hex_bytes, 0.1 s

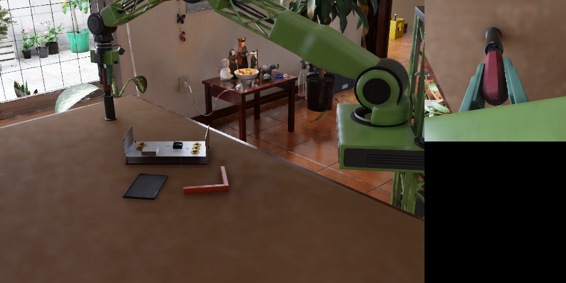R -451 577 1981, -5 100 -8, 86 0 -51, 28. Base. Camera 725, -2 39 92, 100 4 0

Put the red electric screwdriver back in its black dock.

8037FF828800800800FFF800800800
